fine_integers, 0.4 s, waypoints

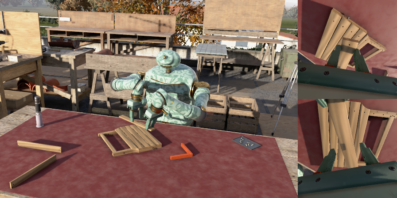R 593 0 163, 0 0 -100, 96 -26 0, 62. L 622 106 148, -9 -33 -94, 97 -26 0, 34. Base. Camera 1915 787 826, -83 -44 -33, -48 88 3
59324,48,16294,24954,19048,46,6187,62202,10637,14799,23043,17684,-4042,3371,0,0,0

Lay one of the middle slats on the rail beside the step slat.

59331,105,14891,24945,19057,41,6187,62145,10638,14817,23010,17673,-4174,2394,1,-1,-1
